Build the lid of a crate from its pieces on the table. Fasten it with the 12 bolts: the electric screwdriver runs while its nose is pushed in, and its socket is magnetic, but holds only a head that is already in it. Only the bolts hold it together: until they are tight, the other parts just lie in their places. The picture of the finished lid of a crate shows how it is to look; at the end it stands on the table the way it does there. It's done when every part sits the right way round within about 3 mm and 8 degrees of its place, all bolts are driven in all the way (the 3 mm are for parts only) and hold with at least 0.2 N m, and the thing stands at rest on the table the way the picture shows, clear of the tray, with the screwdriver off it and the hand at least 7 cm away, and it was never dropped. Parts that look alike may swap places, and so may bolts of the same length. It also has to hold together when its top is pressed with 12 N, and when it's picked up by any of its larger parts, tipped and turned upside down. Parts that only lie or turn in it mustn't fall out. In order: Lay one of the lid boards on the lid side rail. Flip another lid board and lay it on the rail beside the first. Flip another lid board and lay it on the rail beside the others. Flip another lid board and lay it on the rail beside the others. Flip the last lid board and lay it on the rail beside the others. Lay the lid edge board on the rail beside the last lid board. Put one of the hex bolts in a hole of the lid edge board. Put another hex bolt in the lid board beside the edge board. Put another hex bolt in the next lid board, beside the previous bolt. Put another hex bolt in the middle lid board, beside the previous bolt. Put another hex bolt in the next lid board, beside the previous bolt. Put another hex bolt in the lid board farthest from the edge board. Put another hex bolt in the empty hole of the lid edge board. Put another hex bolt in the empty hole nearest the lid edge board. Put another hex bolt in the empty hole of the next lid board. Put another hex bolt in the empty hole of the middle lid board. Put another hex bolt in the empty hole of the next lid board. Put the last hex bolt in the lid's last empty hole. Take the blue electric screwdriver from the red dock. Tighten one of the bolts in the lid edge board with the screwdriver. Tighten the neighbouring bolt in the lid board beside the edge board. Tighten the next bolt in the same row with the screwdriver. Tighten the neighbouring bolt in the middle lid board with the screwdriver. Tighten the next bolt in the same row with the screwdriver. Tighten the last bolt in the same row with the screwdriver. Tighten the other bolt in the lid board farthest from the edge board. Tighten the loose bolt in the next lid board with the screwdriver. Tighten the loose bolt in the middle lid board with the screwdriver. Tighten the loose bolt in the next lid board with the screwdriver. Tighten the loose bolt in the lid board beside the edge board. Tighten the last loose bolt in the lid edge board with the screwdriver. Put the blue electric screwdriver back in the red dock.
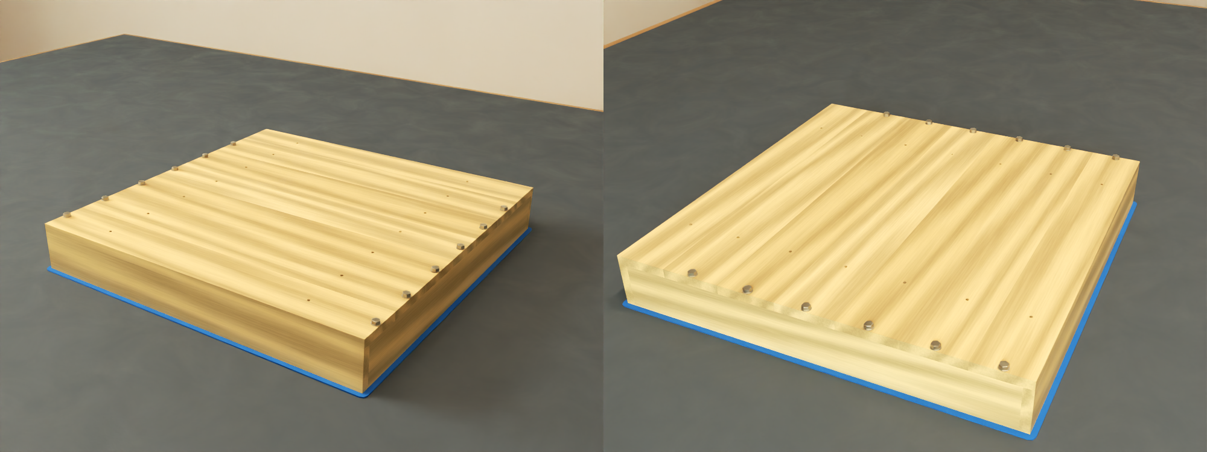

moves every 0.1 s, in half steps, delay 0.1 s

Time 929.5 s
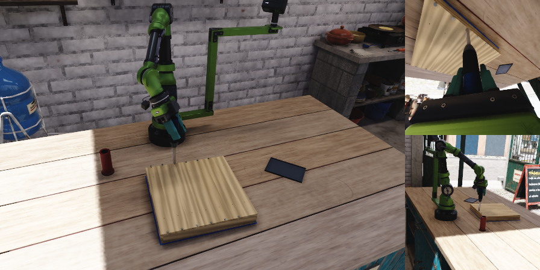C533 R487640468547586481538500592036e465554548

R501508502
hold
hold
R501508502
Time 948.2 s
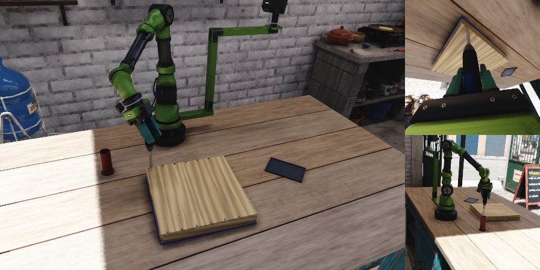C533 R466640462547586481539499592036e465553535

R501508502
hold
R502508499
hold
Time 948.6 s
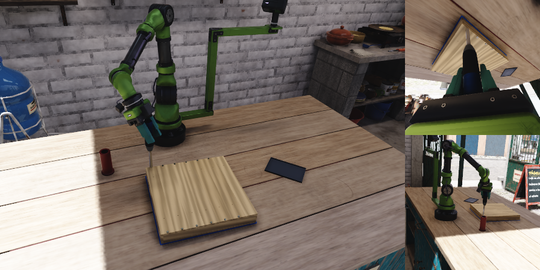C533 R466640462547586481539500592036e465553535

hold
hold
hold
R501508502
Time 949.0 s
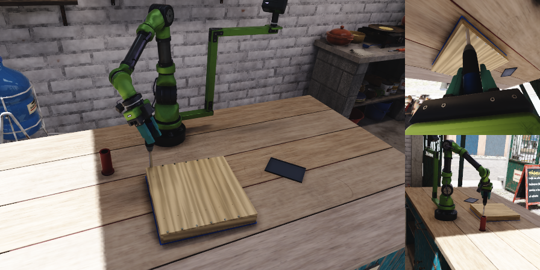C533 R466640461547586481539499592036e465553535

hold
hold
hold
hold
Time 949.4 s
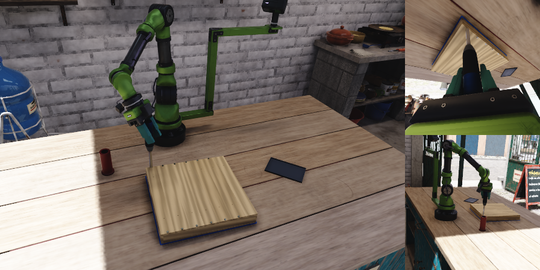C533 R466640462547586481539499592036e465553535

hold
R500508500
hold
hold
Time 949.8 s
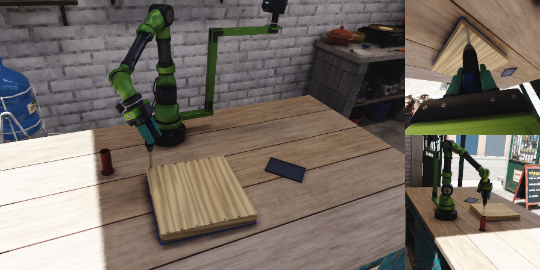C533 R466640462547586481538499592036e465553535

hold
hold
hold
R501508502
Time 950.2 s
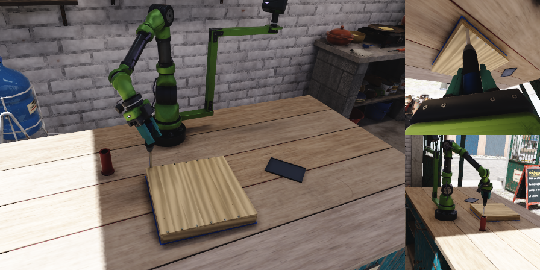C533 R466640462548586481539499592036e465553535

hold
hold
hold
R500508500
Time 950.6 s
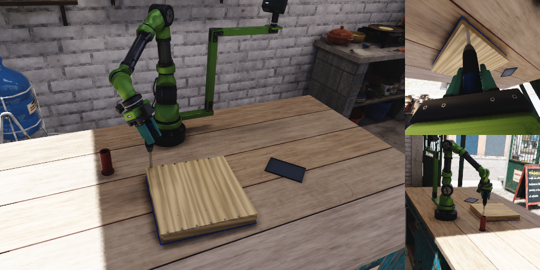C533 R466641462547586481538499592036e465553535

hold
hold
hold
hold
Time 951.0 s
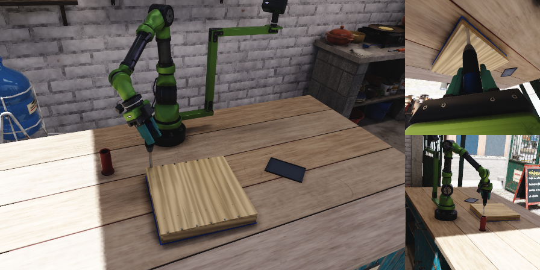C533 R466641462548586481538499592036e465553534

hold
hold
hold
hold
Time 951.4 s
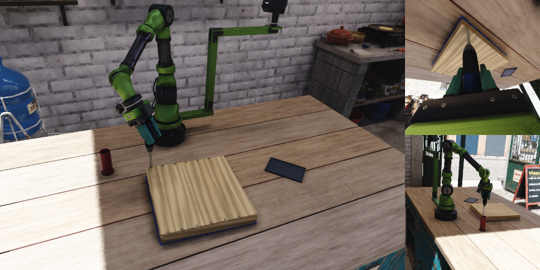C533 R466641462548586481538499592036e465553534

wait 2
R501502502
R501494502
R500488500
R500484500
R500480500
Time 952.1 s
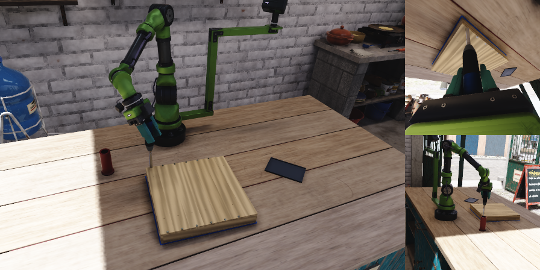C533 R466640462547586481538500592036e465553536

hold
R502496499
hold
hold
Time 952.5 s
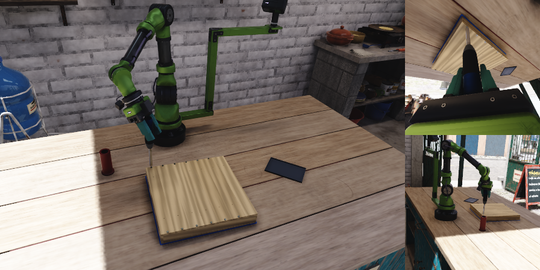C533 R466637462547586481538500592036e465553537

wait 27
R498496501
R498490501
R492482498504510503500
R482478496510522506500
R472478494515534508500
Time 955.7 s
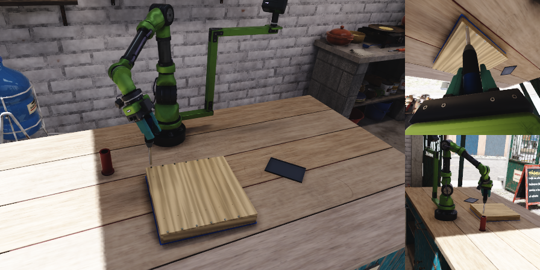C533 R465635462546587480541499591036e465553538

R465484494519544510500
R460490494520552512500
R459492495517556511500
R457490496516556512500
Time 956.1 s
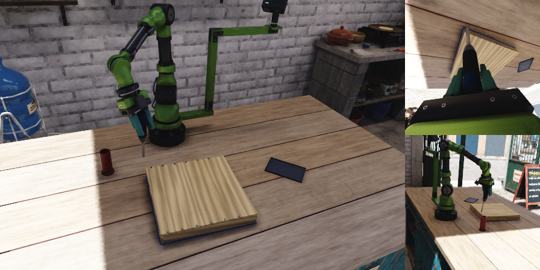C533 R458632460533592480568492573036e466553540

R455490497516556512500
R456490498511558512500
R454490499508558511500
R455490501506558511500
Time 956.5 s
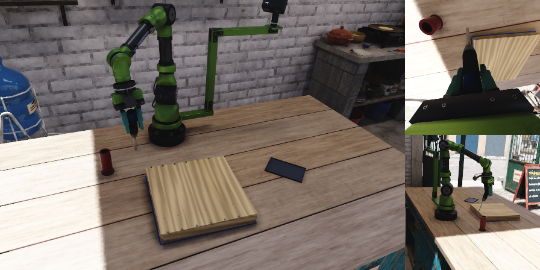C533 R448630460515597479593493537036e467553541

R454490504504560512500
R454488504500560513500
R455488506498558513500
R455488506497558511500
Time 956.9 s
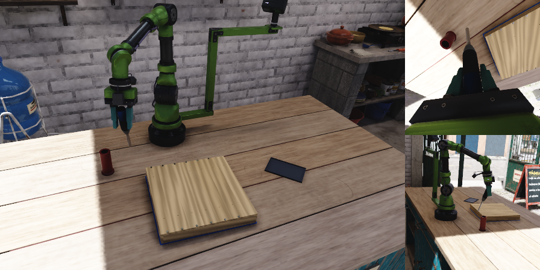C533 R438628460497598479600502493036e468553542

R454488507494558510500
R455486508490558512500
R456486510489558513500
R454488511486556512500
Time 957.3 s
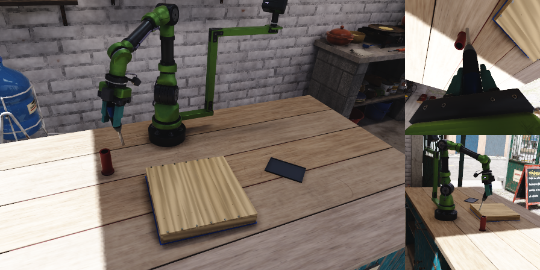C533 R428626462480596479587508452036e470553543

R454488511483556511500
R456488512482554512500
R458488515479552511500
R466488513481542510500
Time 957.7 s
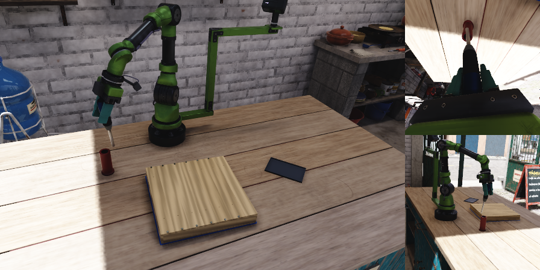C533 R418623464462590480559507419036e471553544

R477492508488530507500
R487494505493516504500
hold
hold
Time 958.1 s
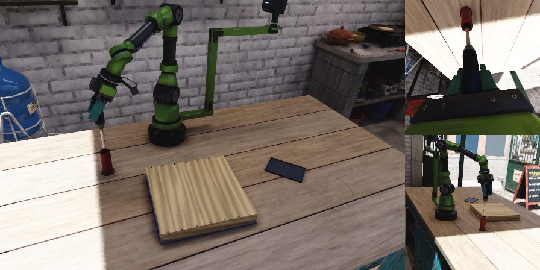C533 R413622466453586481538501408036e473554545

hold
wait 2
R500504500
R500510500
R500522500
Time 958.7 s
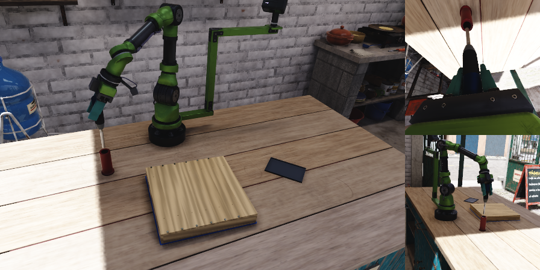C533 R413622466452586481538500408036e473554545

R502534499
R503542501
R501544502
R500544500
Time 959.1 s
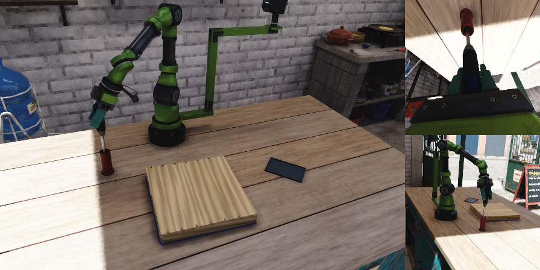C533 R413630466452586481538500408036e472553543

R500544500
R501544502
R503544501
R502542499
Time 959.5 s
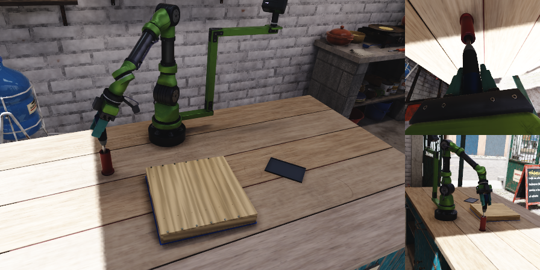C533 R413640466452586481538500408036e470553539

R500538500
R500530500
R500522500
R500512500
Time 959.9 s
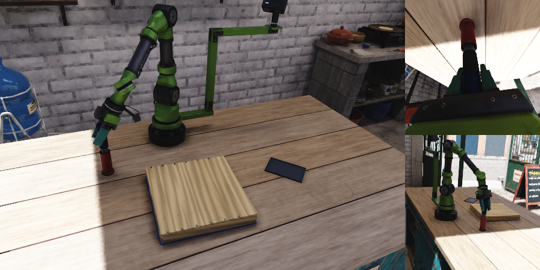C533 R413648466452586481538500408036e468553534

R500508500
hold
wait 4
R500504500500502500524
hold
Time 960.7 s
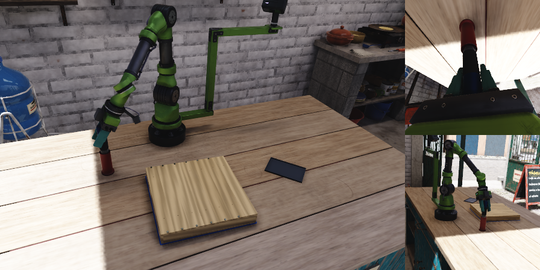C533 R413649466452586481538501408036e468553532

hold
hold
hold
hold
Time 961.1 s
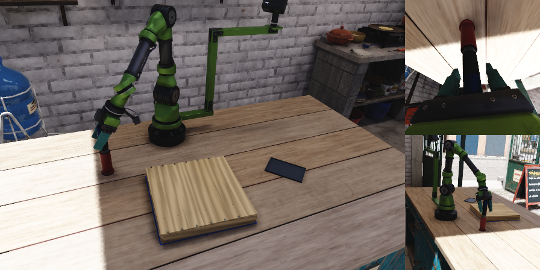C533 R413650466452586481537501407060e467553532

R501498502
R505492502
R511482503
R517468507
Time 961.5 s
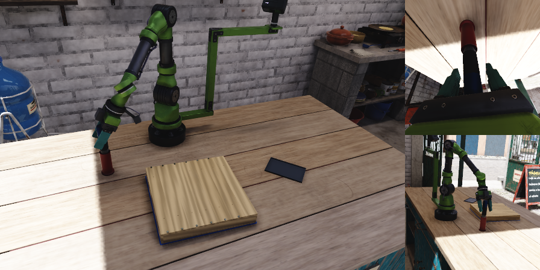C533 R413649466452586481537501407060e468553533

R524454510
R529446512
R532444513
R532444513
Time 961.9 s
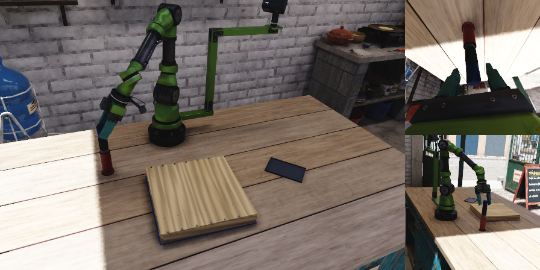C533 R419638469452586481537500407060e472553542

R529450512e522510541
R520464508
R512478505
R506490503
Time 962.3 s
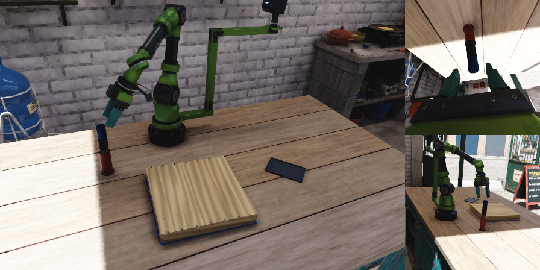C533 R424629471452586481537500407060e476555551

hold
hold
hold
hold
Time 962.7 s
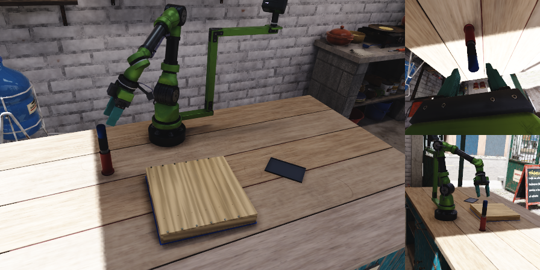C533 R425628471452586481537501407060e477555552

hold
hold
hold
hold
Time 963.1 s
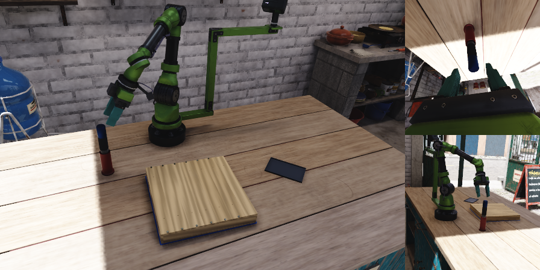C533 R425628471452586481537501407060e476555552

hold
hold
hold
hold
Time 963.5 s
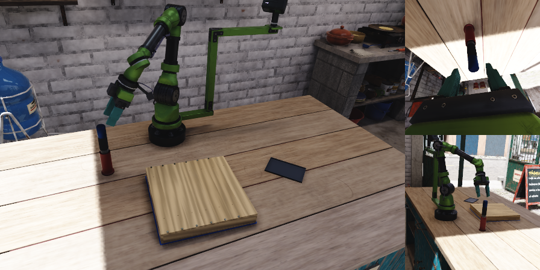C533 R425628471452586481537501407060e476555552

done
